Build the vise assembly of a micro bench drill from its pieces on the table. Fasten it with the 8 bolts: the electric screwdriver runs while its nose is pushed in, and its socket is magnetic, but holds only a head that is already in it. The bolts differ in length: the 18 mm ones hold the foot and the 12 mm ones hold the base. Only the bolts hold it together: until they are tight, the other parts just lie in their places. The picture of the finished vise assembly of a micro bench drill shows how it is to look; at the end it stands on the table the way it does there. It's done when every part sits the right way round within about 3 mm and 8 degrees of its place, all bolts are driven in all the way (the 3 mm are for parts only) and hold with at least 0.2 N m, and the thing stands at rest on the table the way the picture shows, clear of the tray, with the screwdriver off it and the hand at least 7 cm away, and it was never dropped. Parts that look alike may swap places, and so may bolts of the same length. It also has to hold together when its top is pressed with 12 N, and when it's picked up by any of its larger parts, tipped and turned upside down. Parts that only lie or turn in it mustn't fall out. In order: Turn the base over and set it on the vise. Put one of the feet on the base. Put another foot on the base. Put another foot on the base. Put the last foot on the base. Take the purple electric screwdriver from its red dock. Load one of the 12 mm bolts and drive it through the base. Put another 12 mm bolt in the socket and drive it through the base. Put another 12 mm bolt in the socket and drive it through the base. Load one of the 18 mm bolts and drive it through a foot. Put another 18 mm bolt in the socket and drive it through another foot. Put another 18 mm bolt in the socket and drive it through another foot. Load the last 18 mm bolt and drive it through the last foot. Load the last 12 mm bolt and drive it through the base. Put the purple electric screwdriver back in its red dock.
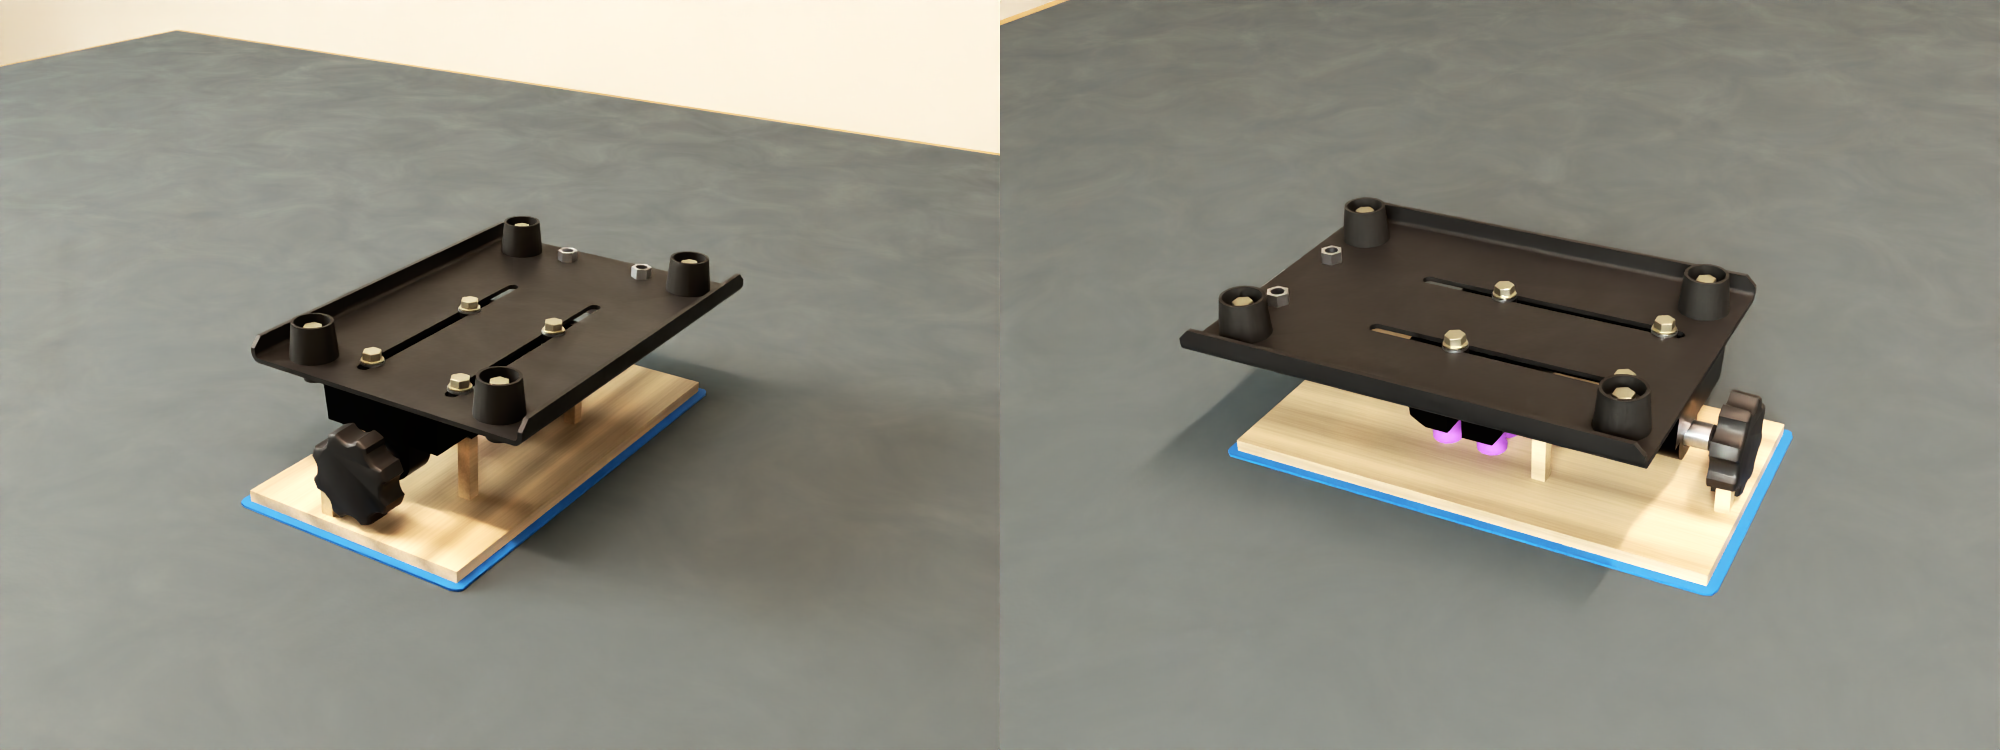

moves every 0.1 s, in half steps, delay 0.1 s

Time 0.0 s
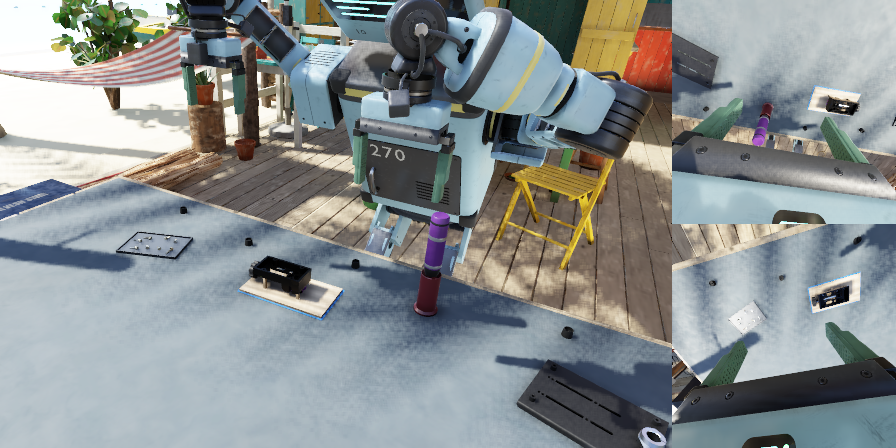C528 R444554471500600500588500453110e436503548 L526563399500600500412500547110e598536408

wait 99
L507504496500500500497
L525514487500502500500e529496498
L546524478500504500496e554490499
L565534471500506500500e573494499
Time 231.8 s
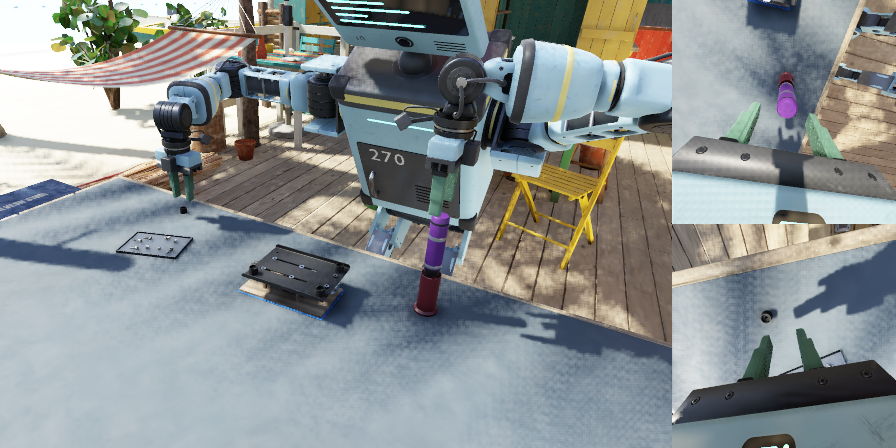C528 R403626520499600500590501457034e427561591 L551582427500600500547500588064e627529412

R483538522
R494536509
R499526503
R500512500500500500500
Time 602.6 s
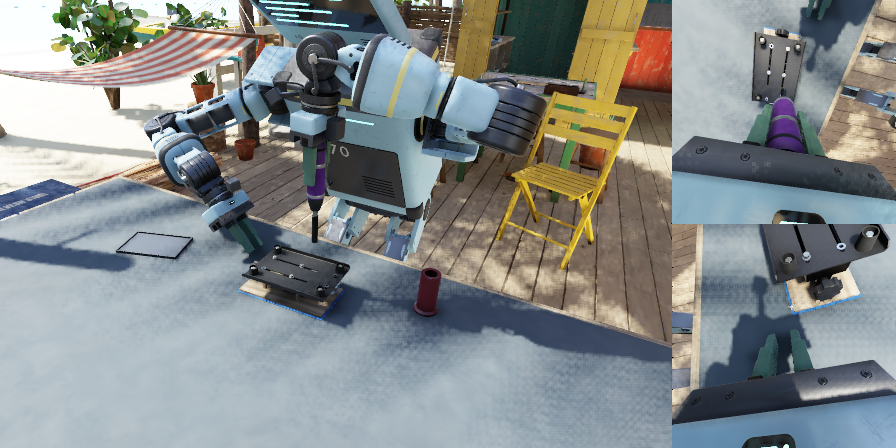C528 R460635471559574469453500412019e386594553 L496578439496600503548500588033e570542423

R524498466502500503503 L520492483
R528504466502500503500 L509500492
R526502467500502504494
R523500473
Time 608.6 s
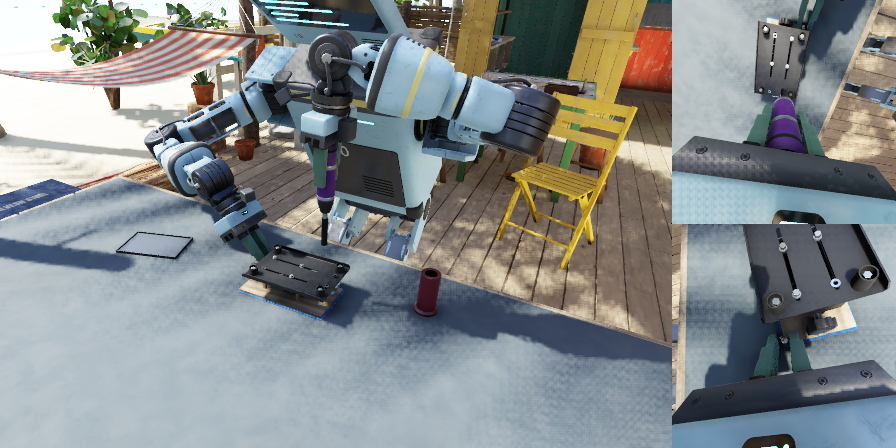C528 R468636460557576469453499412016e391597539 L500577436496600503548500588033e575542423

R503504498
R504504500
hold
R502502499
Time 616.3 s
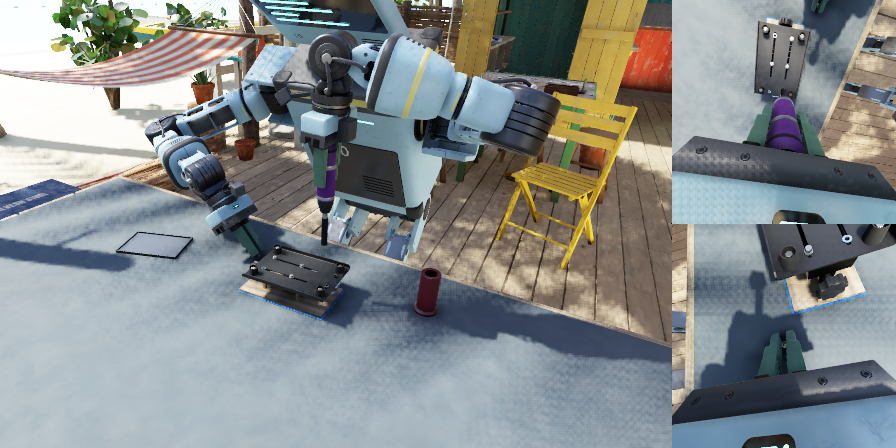C528 R461637471557576469453499412008e387595552 L500577436496600503548500588033e575542423

R497508507503500501508
hold
hold
hold
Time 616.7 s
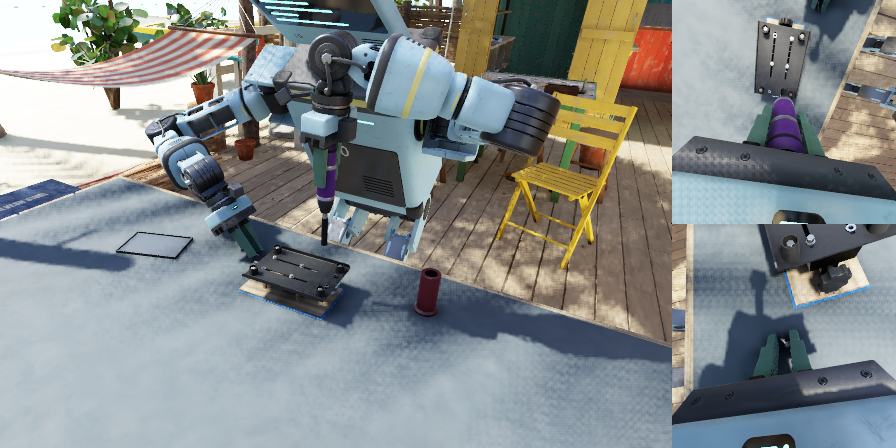C528 R460638472557577470453500412016e387595553 L500577436496600503548500588033e575542423

hold
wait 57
R500496500
R502476499498498501500
R502458499495494503500
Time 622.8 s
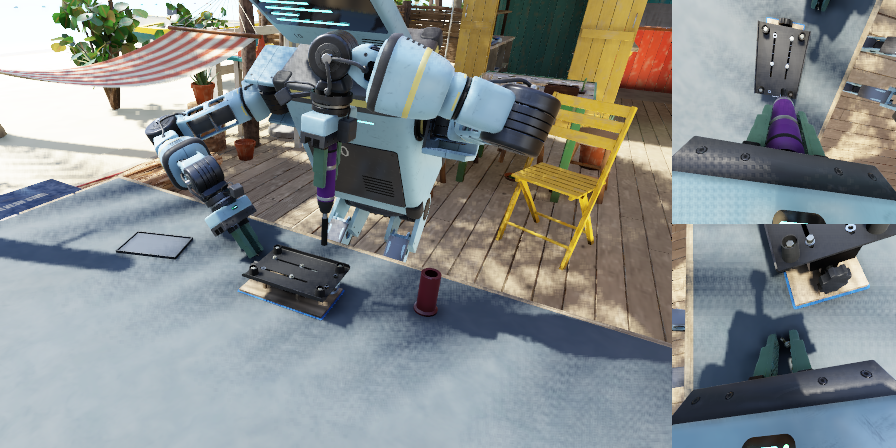C528 R460638472557577470453500412016e387595553 L500577436496600503548500588033e575542423

R502466499485474514500
R502482499474454526500e496482479
R503494501469444529500
R501498502469442529500
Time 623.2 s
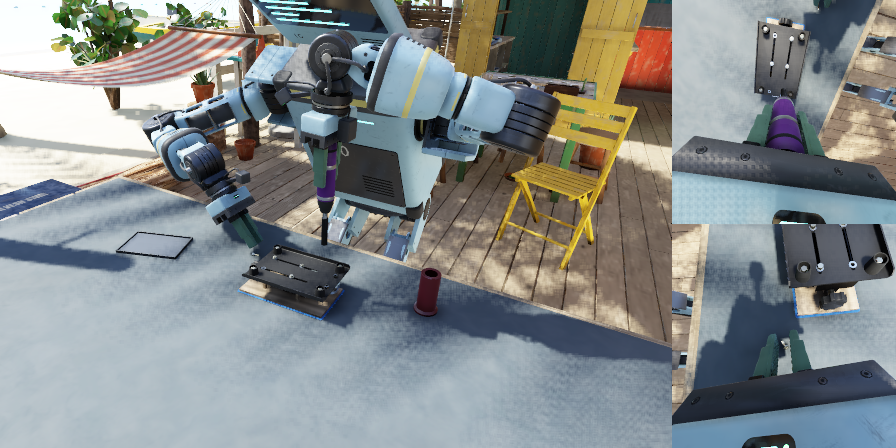C528 R460631471554579471471485405016e386592550 L500577436496600503548500588033e575542423

R501498502470440531500
R500498500471440530500
R502498499473438529500
R501500502475438528500e502486473
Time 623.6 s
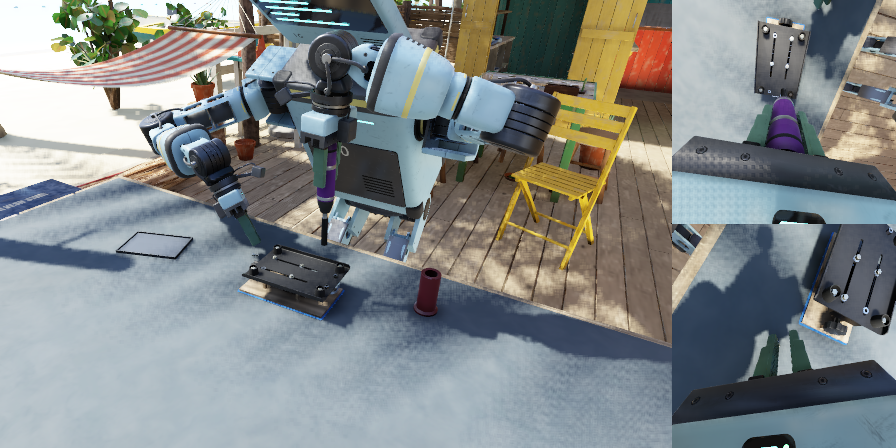C528 R460631471547585475520462410016e386590545 L500577436496600503548500588033e575542423

R500498500475436528500
R500498500477436527503
R502498499477436524500
R503500501479434523495
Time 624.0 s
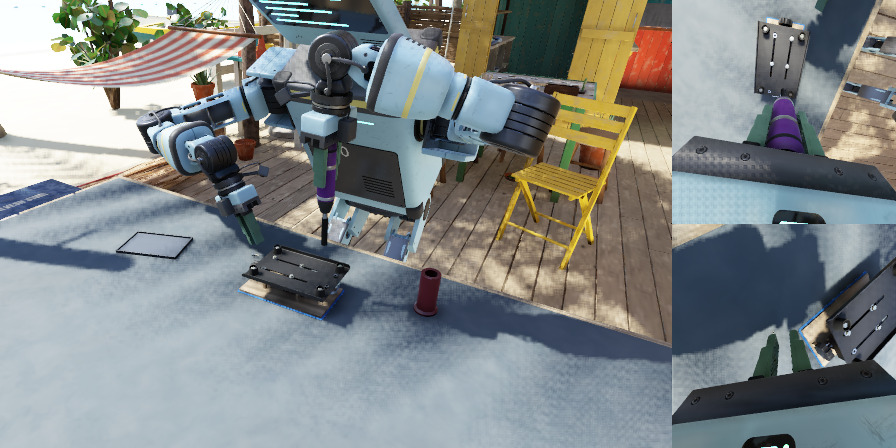C528 R461631471540590480567457439020e387587539 L500577436496600503548500588033e575542423

R501498502480432524500e505482473
R499498503482432523500
R501498502483432522500
R501498502485432521500
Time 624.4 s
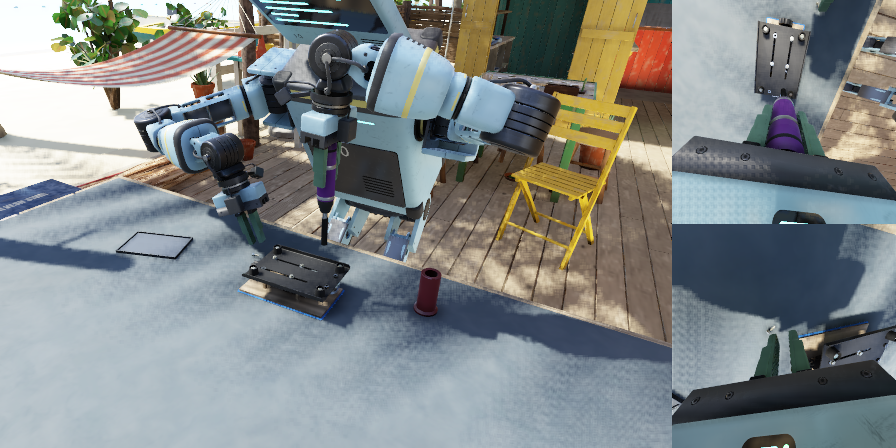C528 R461630472532593484593466487015e388584534 L500577436496600503548500588033e575542423

R500498500487432520500
R500498500488430519503e507482474
R501498502488430519500
R501498502490430518496
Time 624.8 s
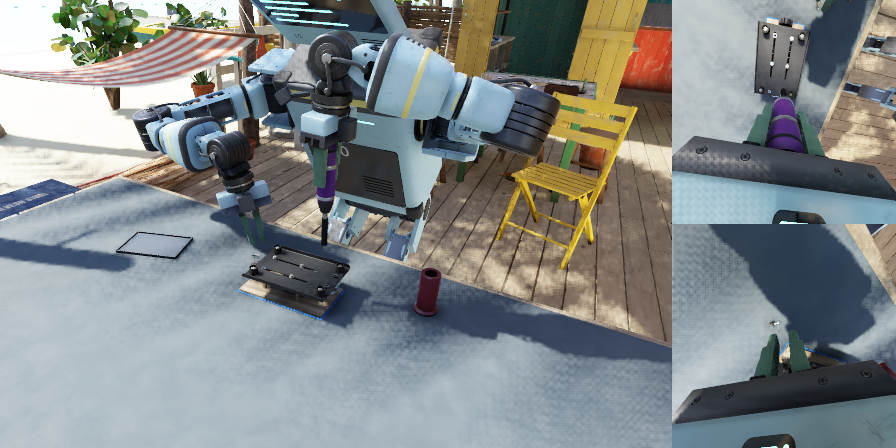C528 R461630472524596489590482540017e390581529 L500577436496600503548500588033e575542423

R501498502492430517500
R500498500493428516500
R502498499495428515500e512480474
R502498499497428514500
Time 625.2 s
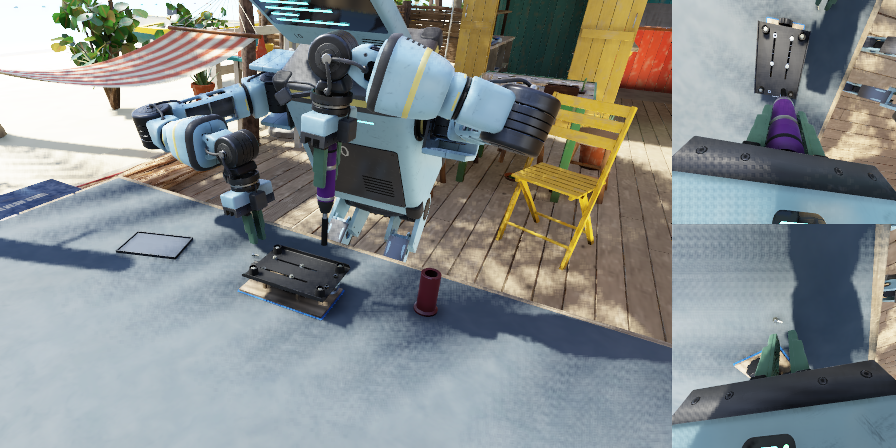C528 R461630472516599494558496582013e392579523 L500577436496600503548500588033e575542423

R500496500499432513500
R501500502500436512500
R501508502499446510500
R501518502500460507500
